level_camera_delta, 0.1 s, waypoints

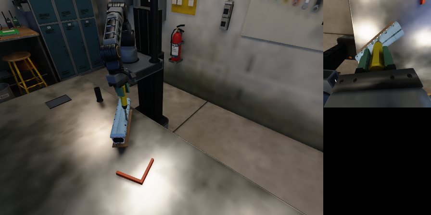R -177 437 672, 18 98 -10, -45 -1 -89, 30. Base. Camera 1476, 1 62 79, 100 -2 0

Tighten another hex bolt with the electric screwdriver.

R501495500500499500485 B500500500
